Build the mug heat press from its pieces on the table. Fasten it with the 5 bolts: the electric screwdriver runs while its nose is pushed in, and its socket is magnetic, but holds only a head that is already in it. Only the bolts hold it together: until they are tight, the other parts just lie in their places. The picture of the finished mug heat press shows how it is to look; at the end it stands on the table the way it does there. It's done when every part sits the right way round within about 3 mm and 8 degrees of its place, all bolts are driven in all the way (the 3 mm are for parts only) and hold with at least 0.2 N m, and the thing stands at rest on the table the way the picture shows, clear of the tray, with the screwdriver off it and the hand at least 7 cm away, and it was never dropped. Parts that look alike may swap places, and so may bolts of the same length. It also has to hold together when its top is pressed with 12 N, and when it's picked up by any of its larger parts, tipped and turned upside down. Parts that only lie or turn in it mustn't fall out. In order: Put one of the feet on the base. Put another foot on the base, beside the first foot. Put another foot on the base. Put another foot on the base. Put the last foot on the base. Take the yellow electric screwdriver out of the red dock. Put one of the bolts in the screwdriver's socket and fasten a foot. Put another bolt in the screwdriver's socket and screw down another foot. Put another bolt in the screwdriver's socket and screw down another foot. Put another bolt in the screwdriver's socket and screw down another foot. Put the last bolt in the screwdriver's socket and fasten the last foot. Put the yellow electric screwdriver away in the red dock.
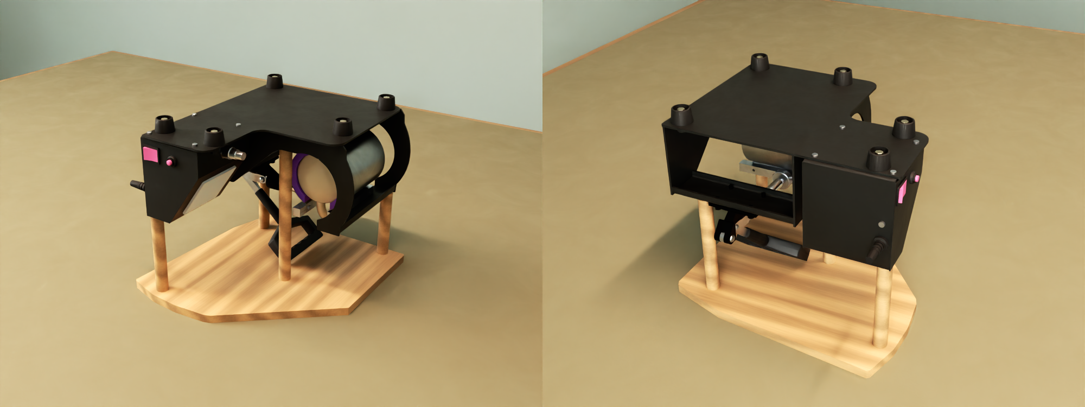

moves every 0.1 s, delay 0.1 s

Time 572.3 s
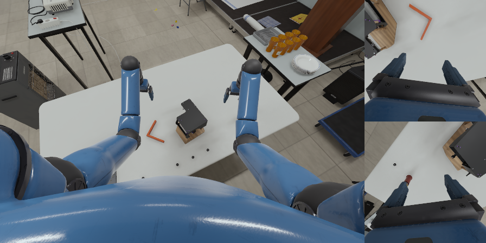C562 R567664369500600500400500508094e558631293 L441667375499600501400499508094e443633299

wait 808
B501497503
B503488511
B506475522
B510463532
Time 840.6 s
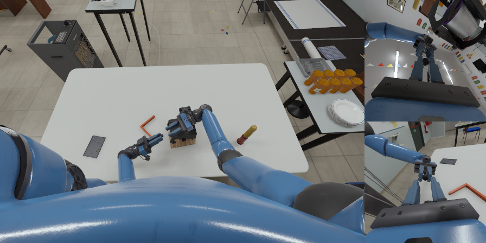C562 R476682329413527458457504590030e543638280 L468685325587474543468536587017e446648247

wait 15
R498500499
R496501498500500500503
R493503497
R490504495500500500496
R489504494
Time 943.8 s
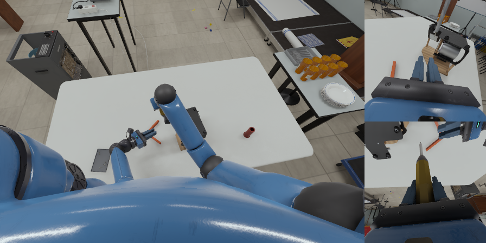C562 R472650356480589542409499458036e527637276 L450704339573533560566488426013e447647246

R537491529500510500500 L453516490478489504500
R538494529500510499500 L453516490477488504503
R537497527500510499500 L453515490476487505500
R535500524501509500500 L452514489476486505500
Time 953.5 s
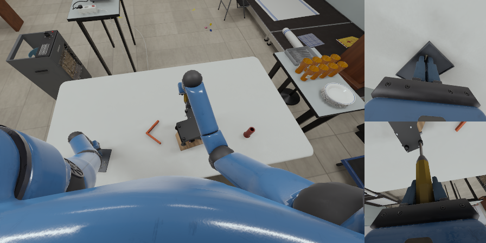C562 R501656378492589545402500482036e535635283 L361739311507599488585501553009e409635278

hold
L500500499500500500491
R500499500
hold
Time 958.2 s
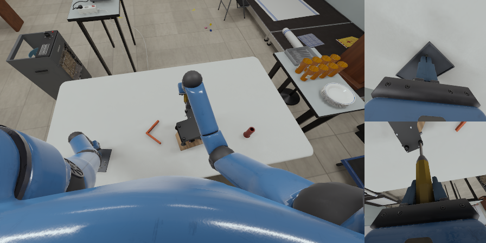C562 R501657378492589546402500482036e535636283 L361739311507599488585501553001e408635278

R500505500
hold
hold
hold
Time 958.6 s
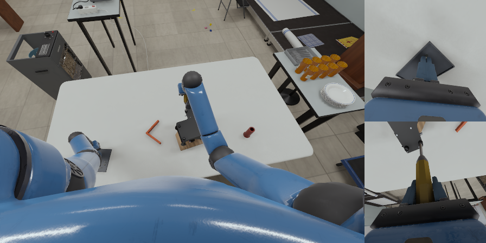C562 R501657378492589545402500482036e535636283 L361739311507599488585500553001e408635278

hold
R501504500500500500500
hold
R501505500
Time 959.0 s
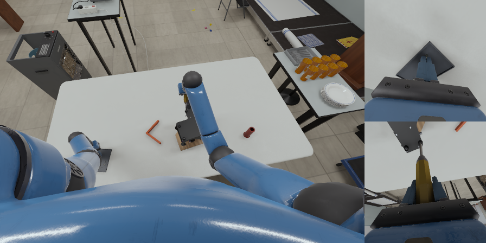C562 R501657378491588546402500482036e535636283 L361739311507599488585501553001e408635278

hold
R501506499
hold
hold
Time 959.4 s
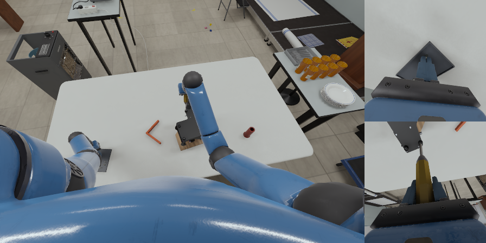C562 R501658378491588546402500482036e535636283 L361739311507599488585500553001e408635278

L500499501
R500506500 L500496501
L501493501
L504489502502502499500
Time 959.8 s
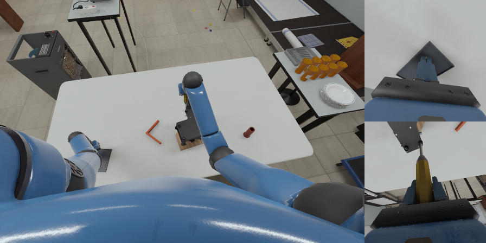C562 R501658378491588546402500482036e535636283 L361738311507599488585501553001e410636277

L510486503504504498500
L517484506507507496500
L525485511510510493500
L534487515514514491500
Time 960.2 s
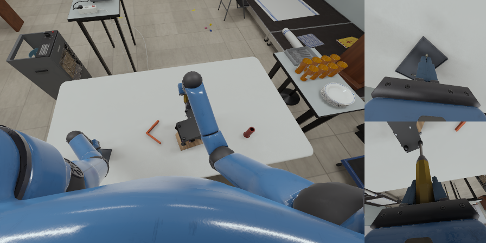C562 R501658378491588546402500482036e535636283 L366731313510599496589493545001e419641271

R501507500 L541489517518517489500
L545489517520518489500
L546489517522519490500
L546489517522519491500
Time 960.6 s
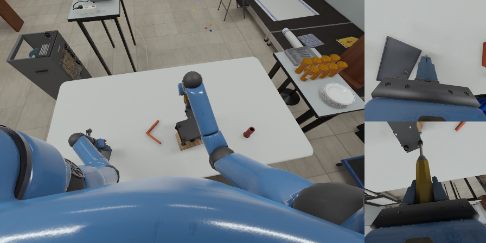C562 R501658378491588546402500482036e535636283 L384726321526595517594471517001e429645263

L546489516522518491500
L547488515523518492500
L547486515523518492500
L548484515523517493500
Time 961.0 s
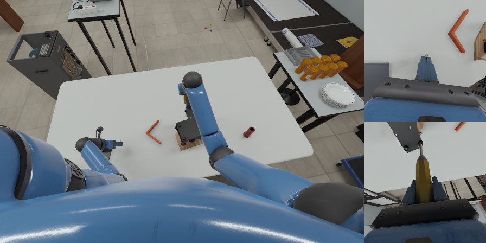C562 R501657378491588546402500482036e535636283 L404721327544582537590462479001e437647257

L547484514523517493500
L546484514523517493500
L545483514523516494500
L545482511524515494500
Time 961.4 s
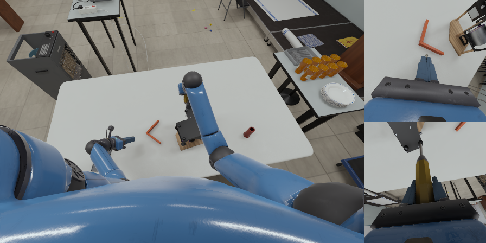C562 R501658378491588546402500482036e535636283 L424714334561563548577467445001e441647254

L545482509524515494500
L544482508523514495500
L541483508521513496500
L534486507518511496500
